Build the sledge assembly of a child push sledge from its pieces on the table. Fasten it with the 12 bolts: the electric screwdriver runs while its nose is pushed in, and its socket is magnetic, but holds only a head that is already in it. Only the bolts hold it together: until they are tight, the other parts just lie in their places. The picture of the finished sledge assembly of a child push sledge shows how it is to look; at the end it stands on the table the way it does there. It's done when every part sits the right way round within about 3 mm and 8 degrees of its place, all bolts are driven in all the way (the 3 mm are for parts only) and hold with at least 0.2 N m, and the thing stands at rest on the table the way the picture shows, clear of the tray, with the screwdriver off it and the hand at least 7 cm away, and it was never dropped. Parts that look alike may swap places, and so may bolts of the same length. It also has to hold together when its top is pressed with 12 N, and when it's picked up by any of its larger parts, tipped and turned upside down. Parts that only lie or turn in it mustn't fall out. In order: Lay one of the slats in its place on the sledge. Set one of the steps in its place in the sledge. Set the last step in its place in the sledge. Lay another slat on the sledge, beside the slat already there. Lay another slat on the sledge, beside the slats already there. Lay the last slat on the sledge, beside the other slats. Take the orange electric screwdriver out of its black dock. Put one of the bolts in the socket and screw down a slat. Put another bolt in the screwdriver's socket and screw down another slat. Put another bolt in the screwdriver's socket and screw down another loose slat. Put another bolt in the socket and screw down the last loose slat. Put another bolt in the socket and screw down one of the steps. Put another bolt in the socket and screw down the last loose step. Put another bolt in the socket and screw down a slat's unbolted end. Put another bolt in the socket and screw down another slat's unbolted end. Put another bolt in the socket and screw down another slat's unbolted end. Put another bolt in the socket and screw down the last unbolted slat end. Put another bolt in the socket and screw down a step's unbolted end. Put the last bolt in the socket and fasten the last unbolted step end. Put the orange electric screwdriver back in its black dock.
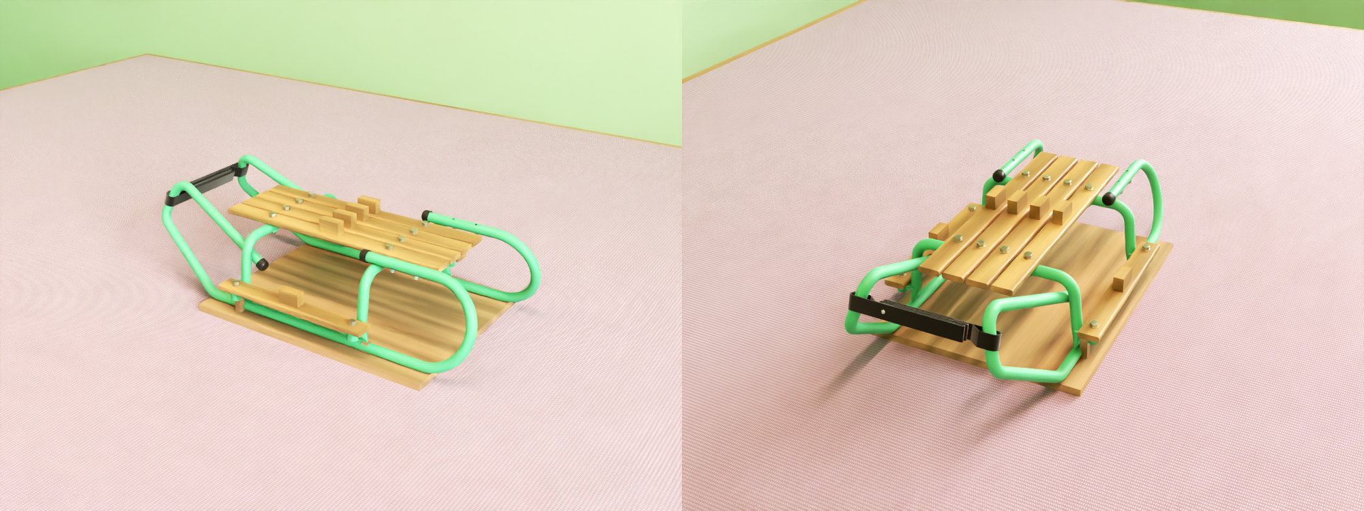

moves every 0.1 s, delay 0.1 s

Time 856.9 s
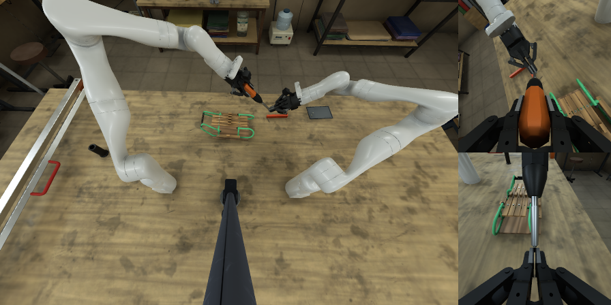C566 R559675396424565502503500600002e673603338 L525643397568573499458537417033e400558372

R500497499499500485500
R501496499499500484500
R502496501500500484500
R502497501500500486500 L500499500499499500500
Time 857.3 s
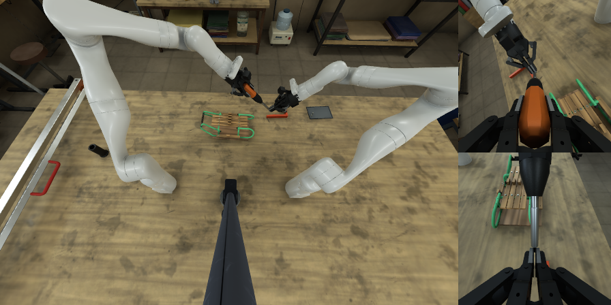C566 R559674395439579502503500600002e661582342 L525643396568573498458537417033e401558372

R501498500500500492500 L499499501494494500500
R501499500500500497500 L499499500489489500500
L499499500487486501500
L500498500487486501500
